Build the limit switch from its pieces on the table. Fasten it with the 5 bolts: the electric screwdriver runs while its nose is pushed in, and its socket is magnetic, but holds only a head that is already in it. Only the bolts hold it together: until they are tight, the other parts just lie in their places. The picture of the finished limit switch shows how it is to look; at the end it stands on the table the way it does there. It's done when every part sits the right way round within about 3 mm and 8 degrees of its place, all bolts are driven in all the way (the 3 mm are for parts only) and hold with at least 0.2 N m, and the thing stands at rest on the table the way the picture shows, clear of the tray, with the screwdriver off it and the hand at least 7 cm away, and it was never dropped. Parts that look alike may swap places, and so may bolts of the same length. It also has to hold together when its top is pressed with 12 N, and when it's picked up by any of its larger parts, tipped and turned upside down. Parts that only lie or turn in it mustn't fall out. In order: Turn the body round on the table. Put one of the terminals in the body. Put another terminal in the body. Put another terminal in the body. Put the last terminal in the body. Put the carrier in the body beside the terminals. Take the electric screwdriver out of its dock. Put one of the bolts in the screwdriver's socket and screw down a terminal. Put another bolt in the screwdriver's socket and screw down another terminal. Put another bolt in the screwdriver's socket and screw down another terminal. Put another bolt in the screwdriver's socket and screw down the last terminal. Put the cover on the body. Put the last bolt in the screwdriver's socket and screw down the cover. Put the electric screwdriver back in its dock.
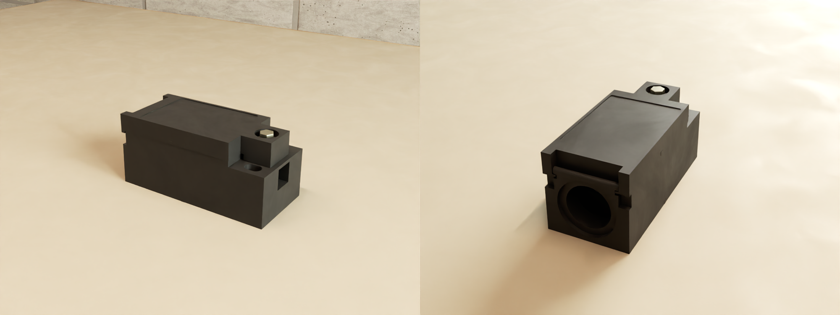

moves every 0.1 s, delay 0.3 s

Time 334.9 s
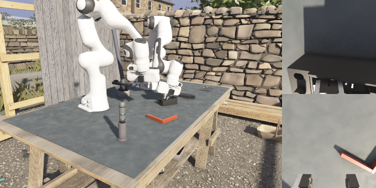C515 R504578572509597524595499469040e420460613 L545614629472596501585524547000e537477700

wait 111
L501499499
L502499499
L502499499
hold
hold
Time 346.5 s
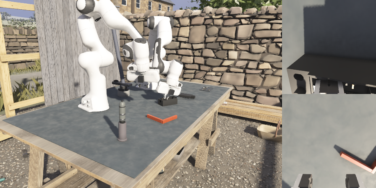C515 R504578572509597524595499469040e420460613 L545614628472596501585524547000e537477700

hold
hold
hold
hold
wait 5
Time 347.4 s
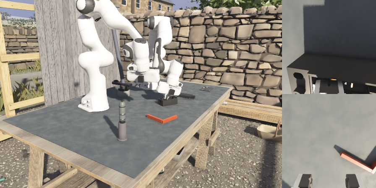C515 R504578572509597524595499469040e420460613 L545614628472596501585524547000e537477700

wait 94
L500501500
hold
L500502500
hold
L501501500
hold
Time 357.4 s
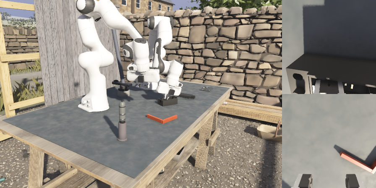C515 R504578572509597524595499469040e420460613 L545614628472596501585524547000e537477700

hold
hold
hold
hold
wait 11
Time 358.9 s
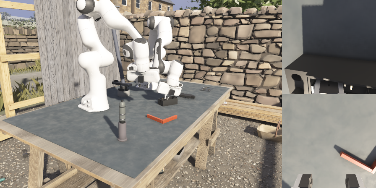C515 R504578572509597524595499469040e420460613 L546615628472596501585524547000e537477700

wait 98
L499500500
L499499500500500500514
L499499500500500500507
L500499500
L499498500
L500495500
L500492500
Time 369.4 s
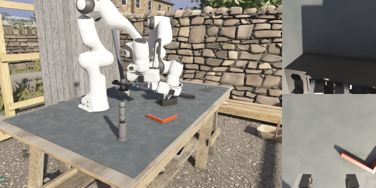C515 R504578572509597524595499469040e420460613 L545614628472596501585524547011e537477700

L501489500
L501484499501500500500
L504480495503501499500
L508478490507502497500
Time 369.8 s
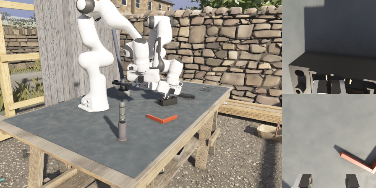C515 R504578572509597524595499469040e420460613 L545612628472596501585524547004e537476701

L513479485512502496500
L516483482515503495500
L517489483517503494500e496515479
L515494486514503494500
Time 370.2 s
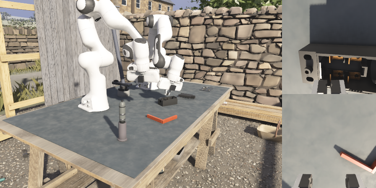C515 R504578572509597524595499469040e420459613 L548604626475597508586518547004e535474704

L510497489509502496500
L505499495504501498500
L501500498
hold
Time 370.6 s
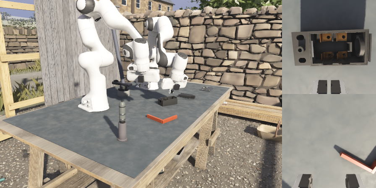C515 R504578572509597524595499469040e420460613 L554599619484594530589501546004e534480696

hold
hold
hold
hold
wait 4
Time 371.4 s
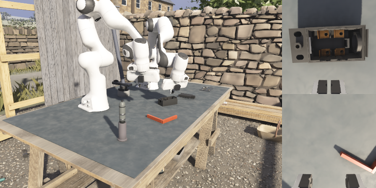C515 R504578572509597524595499469040e420460613 L555599618484594531589500545004e534480695

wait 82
L501499501500500500536
L505497506
L510493513500499500500
L518488523500498500500
L524484531500497499500
L530486538499496499500
L531490541499495499500
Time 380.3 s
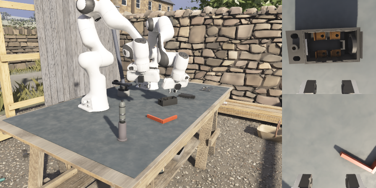C515 R504578572509597524595499469040e420459613 L557598621484594530589500546037e535479697

L533494543500494499500
L532496543500494499500
L532499544500493498500
L530501544499493498500
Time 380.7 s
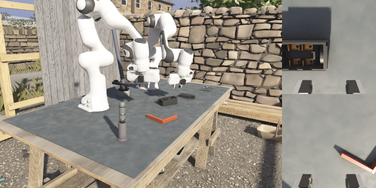C515 R504578572509597524595499469040e420459613 L569592638484595528586500551040e538470710

L529501545499493498500
L529500545499493499500
L527500546500493499500
L526501547500493499500
